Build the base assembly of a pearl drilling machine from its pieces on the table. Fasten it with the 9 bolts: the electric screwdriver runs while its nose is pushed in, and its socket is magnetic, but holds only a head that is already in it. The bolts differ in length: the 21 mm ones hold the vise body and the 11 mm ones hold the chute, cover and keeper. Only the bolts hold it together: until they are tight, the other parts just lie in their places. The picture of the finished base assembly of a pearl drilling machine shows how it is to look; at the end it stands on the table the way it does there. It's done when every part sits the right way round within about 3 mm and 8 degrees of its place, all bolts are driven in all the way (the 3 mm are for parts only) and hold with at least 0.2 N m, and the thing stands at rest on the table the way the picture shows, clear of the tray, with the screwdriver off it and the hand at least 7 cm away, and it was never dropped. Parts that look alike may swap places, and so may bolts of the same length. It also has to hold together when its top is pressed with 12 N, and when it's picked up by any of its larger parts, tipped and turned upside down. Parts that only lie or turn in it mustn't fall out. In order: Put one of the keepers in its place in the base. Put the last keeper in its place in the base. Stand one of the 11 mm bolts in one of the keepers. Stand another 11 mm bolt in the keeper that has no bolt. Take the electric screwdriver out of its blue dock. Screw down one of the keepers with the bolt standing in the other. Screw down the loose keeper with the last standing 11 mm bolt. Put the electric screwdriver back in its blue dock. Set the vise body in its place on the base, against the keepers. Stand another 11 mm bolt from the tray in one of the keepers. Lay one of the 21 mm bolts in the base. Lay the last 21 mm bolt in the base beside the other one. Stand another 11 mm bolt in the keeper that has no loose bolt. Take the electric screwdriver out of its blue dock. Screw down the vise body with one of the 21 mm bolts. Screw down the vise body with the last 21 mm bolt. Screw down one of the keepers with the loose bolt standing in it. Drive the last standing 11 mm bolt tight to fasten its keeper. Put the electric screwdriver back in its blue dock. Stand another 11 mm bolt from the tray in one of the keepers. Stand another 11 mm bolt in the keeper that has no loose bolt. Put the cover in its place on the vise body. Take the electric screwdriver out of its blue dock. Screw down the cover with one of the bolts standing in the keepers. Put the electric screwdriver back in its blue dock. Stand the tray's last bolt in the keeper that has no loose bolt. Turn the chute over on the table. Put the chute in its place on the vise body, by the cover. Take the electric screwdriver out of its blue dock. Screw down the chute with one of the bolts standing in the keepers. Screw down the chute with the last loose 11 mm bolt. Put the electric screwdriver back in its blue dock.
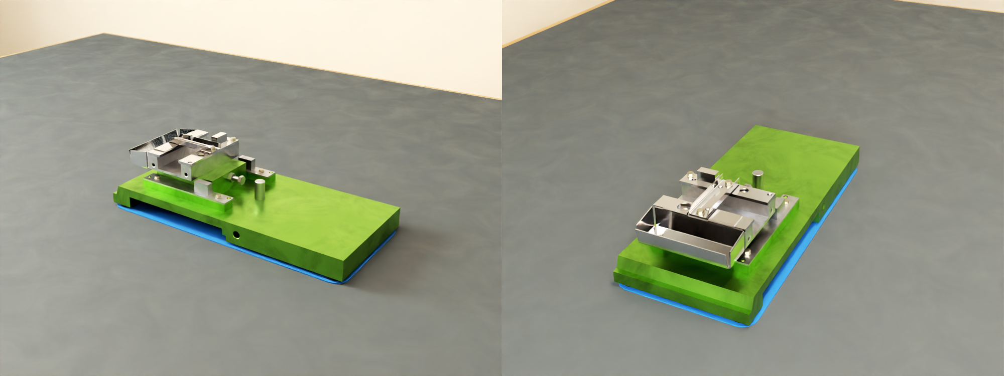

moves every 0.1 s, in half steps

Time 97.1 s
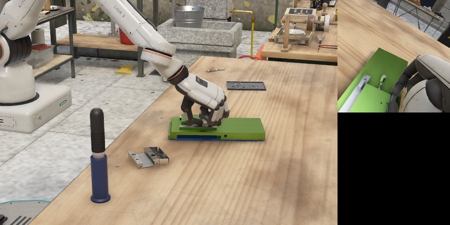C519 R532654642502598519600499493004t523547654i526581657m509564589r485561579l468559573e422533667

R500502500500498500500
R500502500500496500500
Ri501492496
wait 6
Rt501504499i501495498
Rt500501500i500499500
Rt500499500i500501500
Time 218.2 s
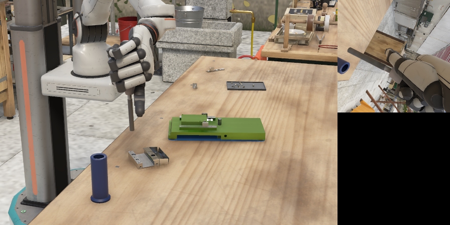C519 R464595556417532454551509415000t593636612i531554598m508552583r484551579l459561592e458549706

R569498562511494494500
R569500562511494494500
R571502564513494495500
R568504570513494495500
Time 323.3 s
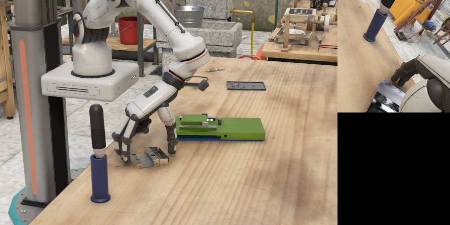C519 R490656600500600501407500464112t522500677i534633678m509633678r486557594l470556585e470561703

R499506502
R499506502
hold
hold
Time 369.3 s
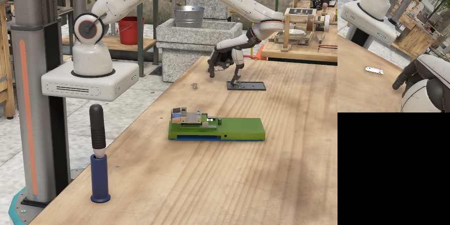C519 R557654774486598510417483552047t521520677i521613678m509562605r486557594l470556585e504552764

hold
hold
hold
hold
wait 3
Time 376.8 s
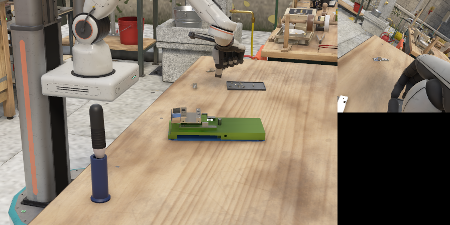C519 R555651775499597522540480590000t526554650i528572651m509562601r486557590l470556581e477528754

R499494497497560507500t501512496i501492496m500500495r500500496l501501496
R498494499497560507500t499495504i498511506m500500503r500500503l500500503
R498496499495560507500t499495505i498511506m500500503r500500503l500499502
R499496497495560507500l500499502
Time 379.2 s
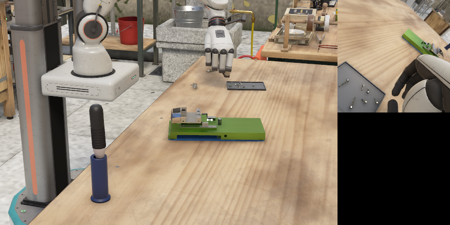C519 R559652767500600500503500400000t525550654i526583657m509561605r486557593l470555584e471524781

R502504494501514503500
hold
R500498500500500500500
hold
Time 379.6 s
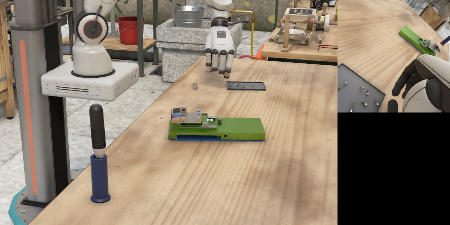C519 R559652766499600500499500400000t525550654i526583657m509561605r486557593l470555584e473525781

hold
hold
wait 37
R504506502500504500500
R516520504500510500500
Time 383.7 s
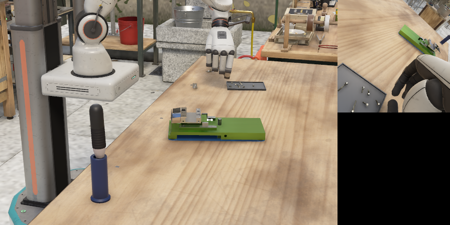C519 R560653767499600500497500400000t525550654i526583657m509561605r486557593l470555584e474526781

R524528506500516500500
R522530505500522500500
R516526504500518500500
R508524501
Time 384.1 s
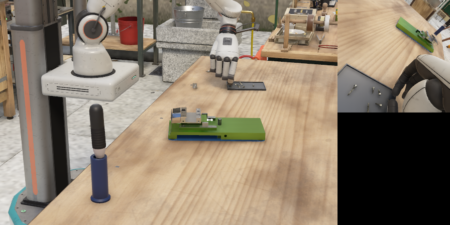C519 R564660768499600500484500401000t525550654i526583657m509561605r486557593l470555584e484532783

R503516499
hold
R498498499501500498500
hold
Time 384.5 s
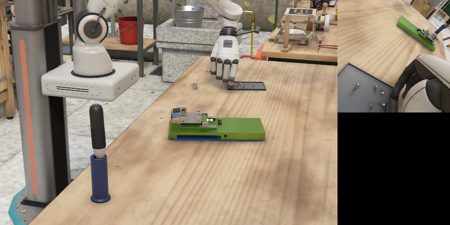C519 R565662768499600500484500401000t525550654i526583657m509561605r486557593l470555584e486534783

hold
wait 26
R497500497
R497502497
R497504497
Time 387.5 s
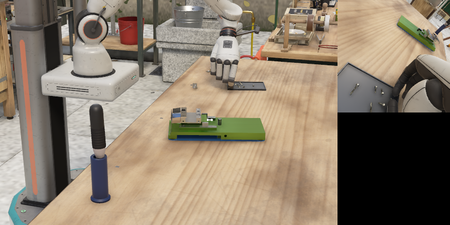C519 R565662768499600500484500401000t525550654i526583657m509561605r486557593l470555584e486534783

R498504499
R498504499
R498498499
hold
hold
hold
hold
hold
hold
Ri499501500
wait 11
Ri500500501
hold
hold
hold
hold
hold
Ri499500500
hold
hold
Rt500504500i500496500
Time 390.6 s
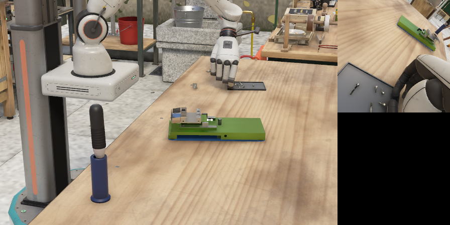C519 R565663768499600500484500401001t524550654i525583657m509561605r486557593l470555584e486534783

R496498500t500505500i501495500
Ri501495500
Rt500504500i501495500
Rt500503500i500495500
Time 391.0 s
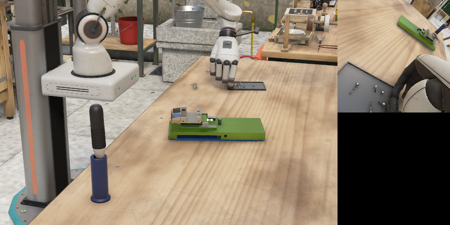C519 R564663768499600500484500401000t525555655i527577657m509561605r486557593l470555584e486534783

Rt500504500
Rt500500499i500499499
Rt500503498i501496498m500500499r500500499l500500499
Rt500505497i501494497m500500495r500500496l501500496
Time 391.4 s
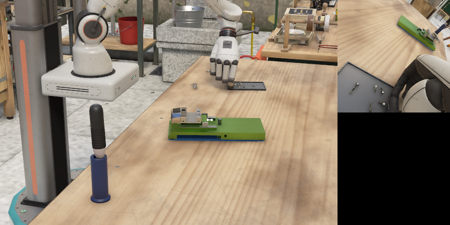C519 R564663768499600500484500401000t524557654i527575657m509561605r486557593l470555584e486534783

Rt501506498i501493497
Rt501504498i501496498m500500495r500500496l501501496
Rt501503499i501497499m500500496r500500496l500501496
Rm500500496r500500496
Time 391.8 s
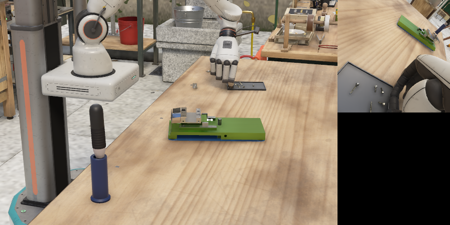C519 R564663768499600500484500401000t524557654i527573656m509562598r486557588l470556579e486534783

Rm500501497r499501497l500501498
Rr499502498l500501499
hold
Rt501504498
R501490498
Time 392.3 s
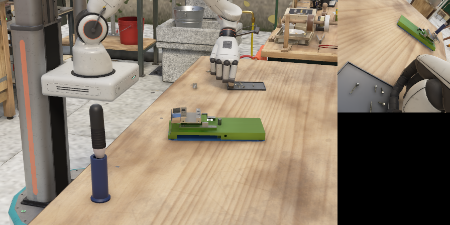C519 R564662768499600500484500401000t524557655i527573657m510563595r486558585l470558577e486534783

R501478498
R498472499
R496476498
R497486497
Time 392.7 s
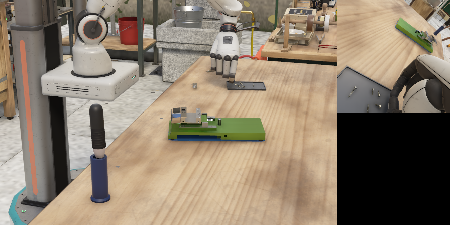C519 R565658768499600500484500401000t524557655i527573657m510563595r486558585l470558577e483532783

hold
hold
R498498499
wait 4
R497494497i500498499
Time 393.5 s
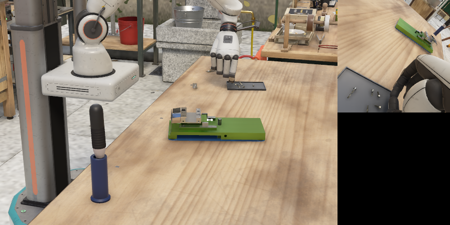C519 R565657768499600500484500401000t524557655i527573657m510563595r486558585l470558577e483532783

R498470484
R500444465
R502436438
R503444416500498500500
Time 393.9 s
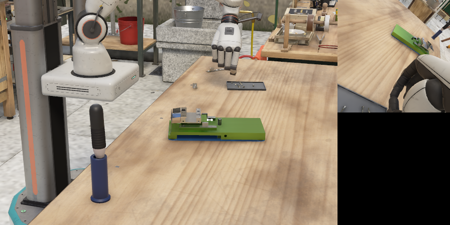C519 R565646758499600500484500401000t524557655i527573657m510563595r486558585l470558577e479528779

R498456402
R492468395500498500500
R487476392498498499500
R482478393498498499500
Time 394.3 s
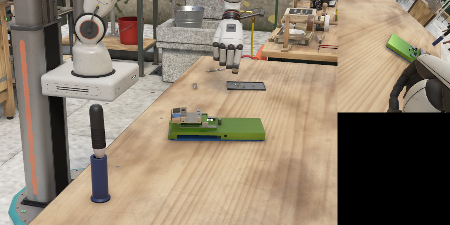C519 R563640735499600501486501401000t524557655i527573657m510563595r486558585l470558577e473525771

R478482393498498499500
R475486394
R472490397496498498500
R467490397
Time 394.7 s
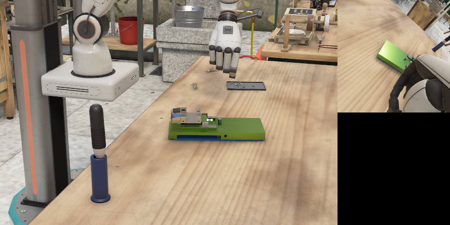C519 R558637712499600501488501401000t524557655i527573657m510563595r486558585l470558577e468522764

R463492402498498499500
R458494404
R452494402
R449494400496498500500
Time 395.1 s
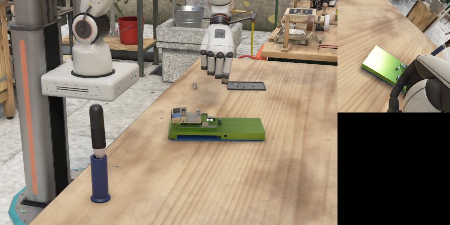C519 R550636694500600502489502401000t524557655i527573657m510563595r486558585l470558577e464521759

R443498404
R441500414498498499500
R439504418
R438506420
